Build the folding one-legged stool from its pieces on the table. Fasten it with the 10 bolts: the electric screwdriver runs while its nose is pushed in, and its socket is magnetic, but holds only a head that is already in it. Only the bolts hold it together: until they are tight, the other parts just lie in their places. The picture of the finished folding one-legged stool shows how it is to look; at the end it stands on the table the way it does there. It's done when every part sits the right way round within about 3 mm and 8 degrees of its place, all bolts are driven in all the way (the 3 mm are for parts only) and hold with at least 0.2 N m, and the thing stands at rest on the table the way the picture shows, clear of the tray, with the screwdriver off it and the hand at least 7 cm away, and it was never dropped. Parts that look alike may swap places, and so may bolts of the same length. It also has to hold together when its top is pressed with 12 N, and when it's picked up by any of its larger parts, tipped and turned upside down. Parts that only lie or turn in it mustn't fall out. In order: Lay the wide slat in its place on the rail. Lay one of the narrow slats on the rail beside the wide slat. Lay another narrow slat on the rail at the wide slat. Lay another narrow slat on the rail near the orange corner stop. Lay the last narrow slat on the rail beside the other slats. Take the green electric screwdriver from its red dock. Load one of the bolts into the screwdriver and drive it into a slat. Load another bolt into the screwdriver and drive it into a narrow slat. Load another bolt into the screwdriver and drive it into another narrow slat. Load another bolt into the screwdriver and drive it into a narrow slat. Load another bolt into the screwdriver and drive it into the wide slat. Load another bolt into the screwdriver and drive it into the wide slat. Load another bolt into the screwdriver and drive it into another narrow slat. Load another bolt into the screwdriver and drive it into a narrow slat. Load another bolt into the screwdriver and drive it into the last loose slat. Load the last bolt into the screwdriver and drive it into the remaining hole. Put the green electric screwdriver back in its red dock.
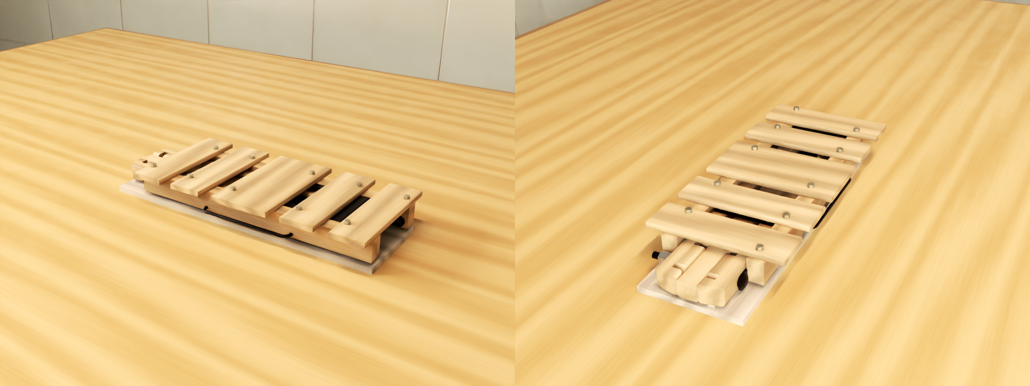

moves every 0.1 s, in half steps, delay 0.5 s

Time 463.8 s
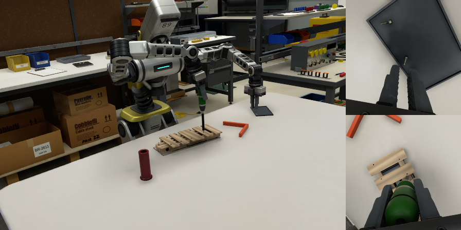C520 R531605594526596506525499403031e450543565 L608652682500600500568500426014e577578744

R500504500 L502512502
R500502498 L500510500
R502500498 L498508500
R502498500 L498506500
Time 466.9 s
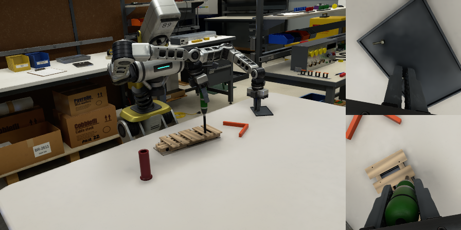C520 R532609595526596506525500403031e452545565 L613656685500600500567500426006e578579744

R500512500 L500504500
hold
hold
L500500500
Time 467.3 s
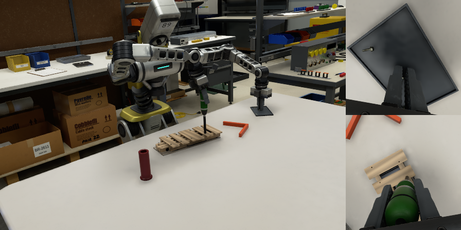C520 R532610595526596506525499403031e452545565 L617657685500600500567500426006e579580742

hold
hold
hold
R498512498
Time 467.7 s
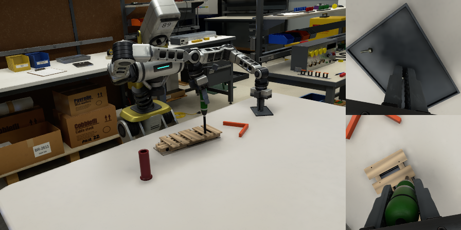C520 R532610595525597506525499403031e452545565 L617657685500600500567500426006e579580742

hold
hold
hold
R500512500
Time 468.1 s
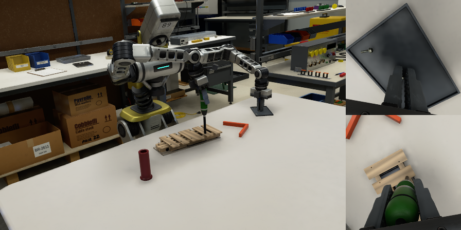C520 R532610595525597506525499403031e452545565 L617657685500600500567500426006e579580742

hold
hold
hold
hold
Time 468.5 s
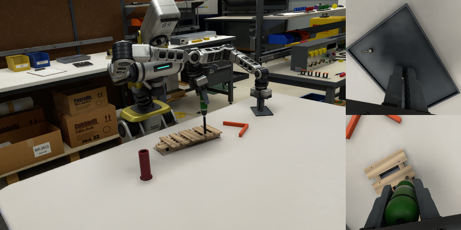C520 R532610595526596506526500403031e452545565 L617657685500600500567500426006e579580742

hold
hold
R500512498
hold
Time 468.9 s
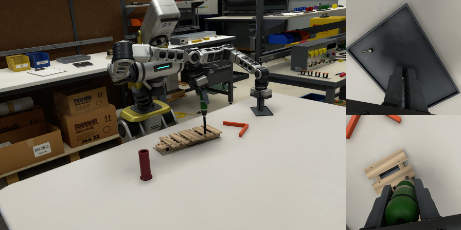C520 R532610595526596506526499403031e452546565 L617657685500600500567500426006e579580742

hold
hold
R500512500
hold
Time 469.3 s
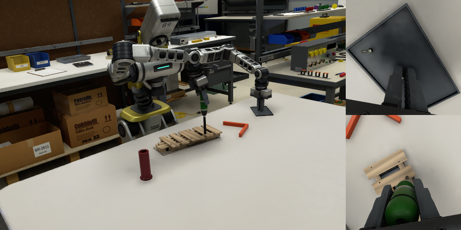C520 R532611595526596506526500403031e452546565 L617657685500600500567500426006e579580742

hold
hold
hold
R500512498
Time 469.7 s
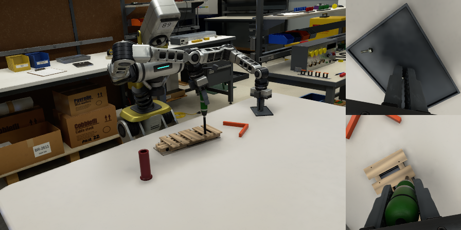C520 R532611595526596506525500403031e452546565 L617657685500600500567500426006e579580742

hold
hold
R500512500
hold
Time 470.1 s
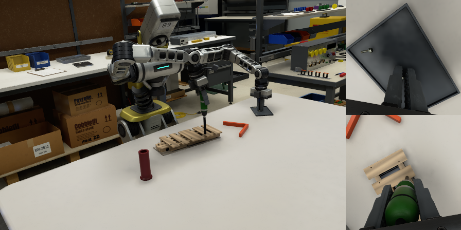C520 R532611595526596506525500403031e452546565 L617657685500600500567500426006e579580742

hold
hold
hold
R500510498500504500500
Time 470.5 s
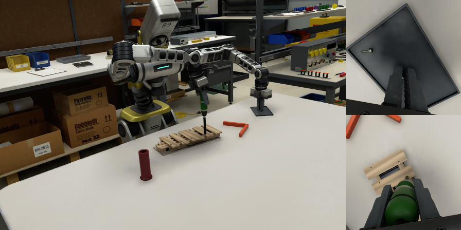C520 R532611595526596507525500403031e452546565 L617657685500600500567500426006e579580742

hold
hold
hold
hold
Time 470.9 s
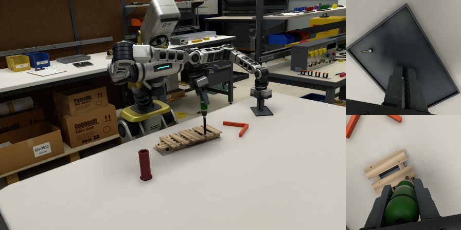C520 R532611595525596506526500403031e452546565 L617657685500600500567500426006e579580742

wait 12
L500500500500500500515
L500500500500500500510
hold
hold
R500508500 L500496500
R500500500 L500480498
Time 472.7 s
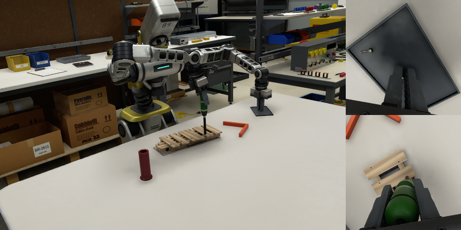C520 R532611595526596506525500403031e452546565 L617657685500600500567500426018e579580742

R498492500500498500500 L495464495500500500495
R498492500500494500500 L485458486
R500486500500492500500 L480466481
R500470500 L485494484
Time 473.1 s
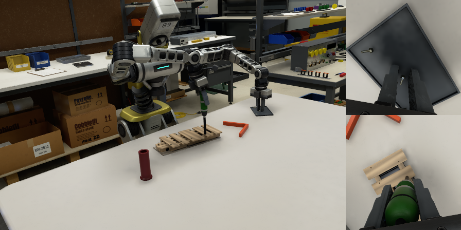C520 R532611595526596506525500403031e452546565 L617656685500600500567500426016e579580742

R500460500e495480509 L495516493
R500468500500502500500
R500484500500504500500 L500506500
R500502500500506500500
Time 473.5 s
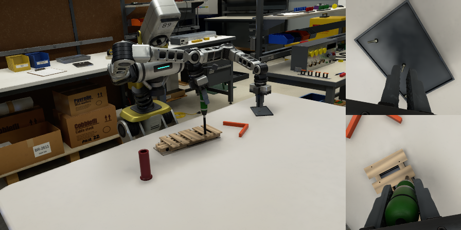C520 R532609595525596507528500404031e452546565 L614649683500600500567500426011e578579743

R500512500500506500500
R500510500
hold
hold
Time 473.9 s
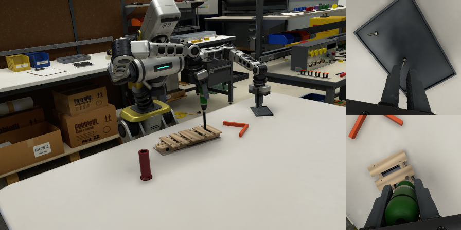C520 R532603594525596507527500404031e451543566 L614651682500600500567500426011e579580743

hold
hold
hold
hold
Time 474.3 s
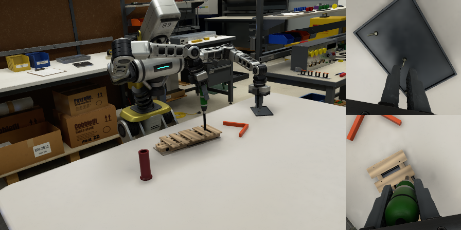C520 R532605594525596506525500403031e451543566 L614651682500600500567500426011e579580743

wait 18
L500508500500498500500
L498518500500494500500
L498522498500494500500
L502520498
L502516500
L500514500
L500508500
L500506500
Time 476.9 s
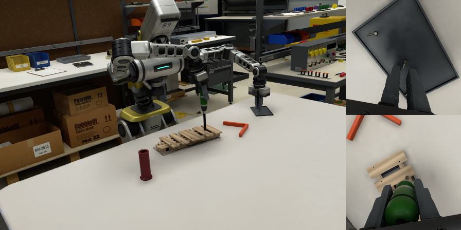C520 R532605594525596506525500403031e451543566 L613655682500600500570500428011e579580742

hold
hold
L500502502500500500489
hold
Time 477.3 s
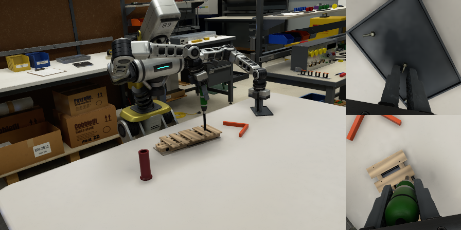C520 R532605594525596506525500403031e451543566 L614657682500600500570500428011e580581741

hold
hold
hold
hold
hold
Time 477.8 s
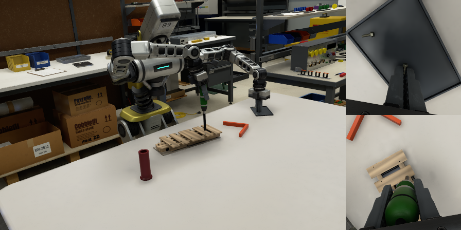C520 R532605594525596506525500403031e451543566 L614657682500600500570500428002e580581742

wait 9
R500494512 L498490500500498502500
R503488530 L496470501500496502500
R507478552 L487460496503490506500
R510470567 L474466490508478511500
R511466577 L467478483509470517500
R512462583 L464488482509468519500
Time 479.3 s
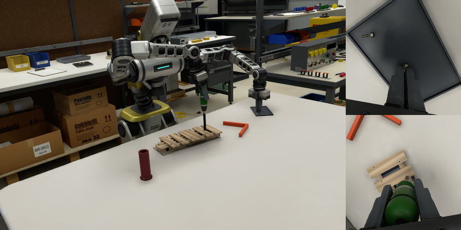C520 R532605595525596506525500403031e451543566 L614657682499600500570501429002e579581742

R513460585 L464492482509468519500
R515460587 L462494482509468517500
R515462587 L462494482509468517500
R517462586 L464494482509468519500
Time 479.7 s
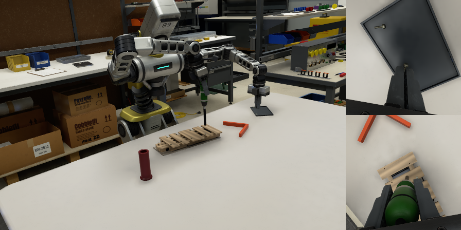C520 R534601606525597506525500403031e457538571 L610650680494600503577507437002e580581740

R516468582e534472557 L464494482509468519500
R513478577 L464494482509468517500
R508494556 L462494482509468517500
R505512530 L462494480509468519500
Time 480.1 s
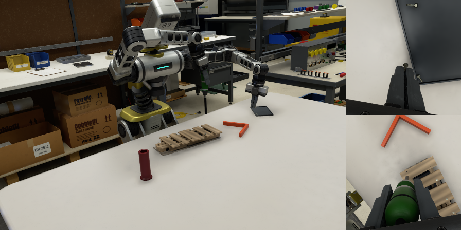C520 R537591627525597506525500403031e465532581 L601648676478597507589523460002e582584737

R504516510 L464494480509468519500
R500510502 L464492480511468518500
L462492480511468516500
L462492480511468516500
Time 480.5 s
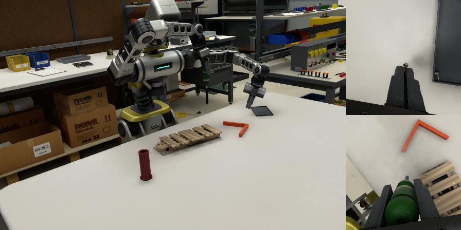C520 R540587641525597506525500403031e472527592 L594647673466594507592535481002e584586734

L462492482513470518500
L464492480515470518500
L464494480517472517500
L464494480520474519500
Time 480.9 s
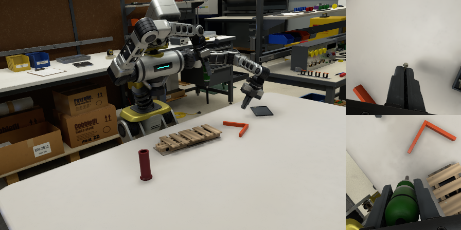C520 R540590644525596506525500403031e473528592 L587645668452588504588547506002e585587732

L464494480521474519500
L464492482523476518500
L462490482523478518500
L462490482525480518500e507506481
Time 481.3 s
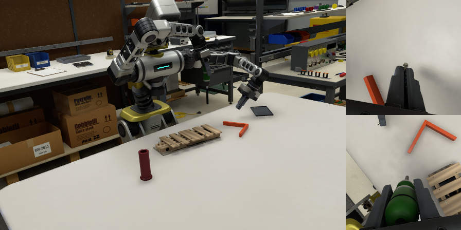C520 R540590644525596506525500403031e473528592 L579644664441581501577556531002e585589730

L463490484526482520500
L465490484528482520500
L465492484528484520500
L465492484528486520500
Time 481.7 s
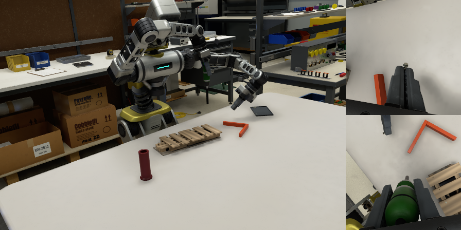C520 R540590644526596506525500403031e473528592 L570642660429571502560558556002e586591726

L465490484530486519500
L464490482530484519500
L464490482529484517500
L466490481529486517500
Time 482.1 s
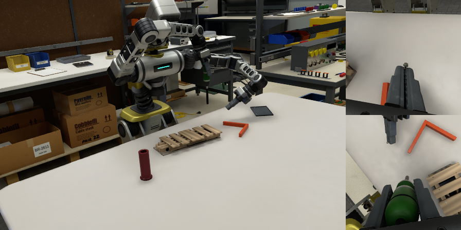C520 R540590644525596506525500403031e473528592 L563640656421561505545553572002e588594721

L466490479528486520500
L468490479528484520500
L468490479530484519500
L468490479530486519500
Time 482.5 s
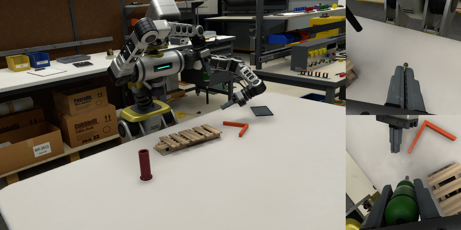C520 R540590644526596506525500403031e473528592 L556638653412547508530541586002e588597717

L468490479528486520500
L472490480525486518500
L477492486520490513500
L482494491516492509500e501498496
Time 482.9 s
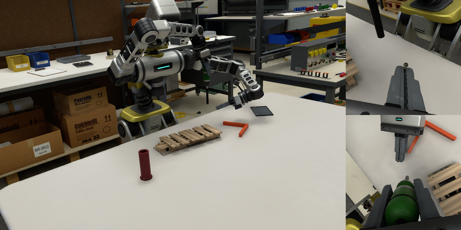C520 R540590644526596506525500403031e473528592 L548636648405531506514522597002e588600713

L489496496509494507500
hold
L500500500
hold
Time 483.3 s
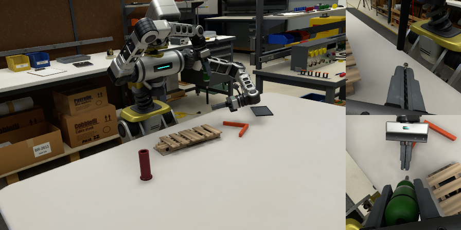C520 R540590644525596506525500403031e473528592 L542634644402518502503504600002e588603711

hold
hold
hold
hold
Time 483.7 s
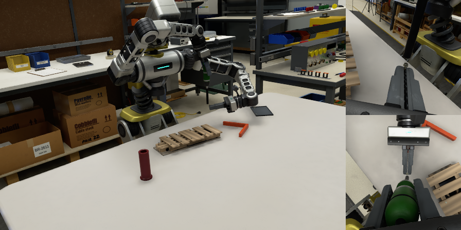C520 R540590644525596506525500403031e473528592 L540633643401516500500500600002e588602711

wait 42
R502498500
R508498501
R510500500
R510502500
R506502501
R504502501
R502502502
R500502500
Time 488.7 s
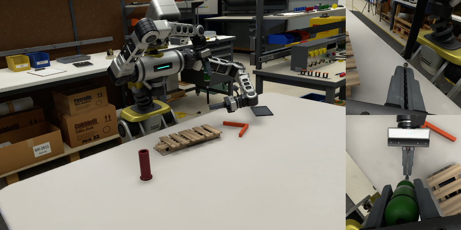C520 R542590644525596506525500403031e474528593 L540633643401516500500500600002e588602711

R500504500
hold
R500502500
hold
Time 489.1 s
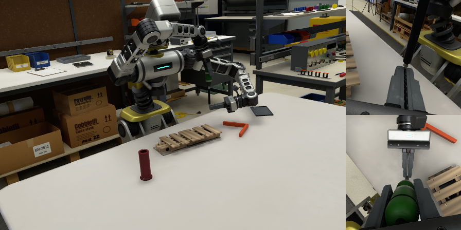C520 R543591644525596506525500403031e475529593 L540633643401516500500500600002e588602711

hold
hold
hold
hold
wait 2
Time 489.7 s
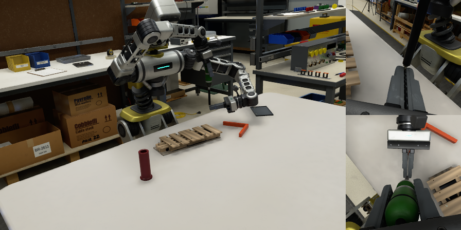C520 R543591644526596506525500403031e475529593 L540634643401516500500500600002e588602711

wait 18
R498500500
R496502499500498500500
R496502499500486500500
R498500500500470500500
R501500504498462502500
R503500504498460502500
R501502504500460500500
R500500502500462500500
R498500502500462500500
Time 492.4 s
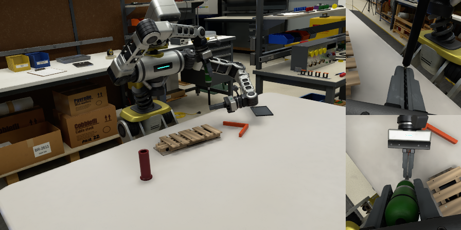C520 R542591644526596508532500405031e475531591 L540634643401516500500500600002e588602711

R498502502500460500500
R498502502500460498500
R498500502500462500500
R498498502500462500500
